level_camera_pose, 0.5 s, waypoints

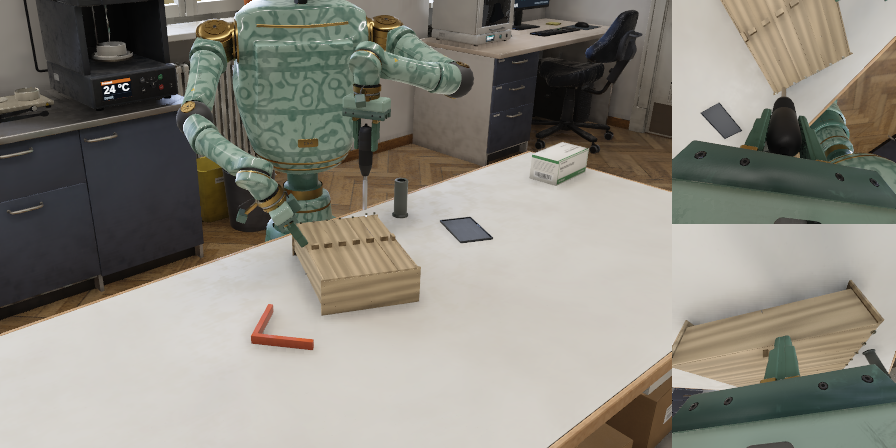R -84 734 1532, 49 86 13, -26 0 97, 0. L 73 547 1697, 0 100 0, -90 0 43, 35. Base. Camera 834, 0 41 91, 100 0 0
R479684633549586513474500597000 L518637674500600500410500543035 B500500500

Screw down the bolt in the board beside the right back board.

R479685633549586513474500597000 L519640675500600500410500543000
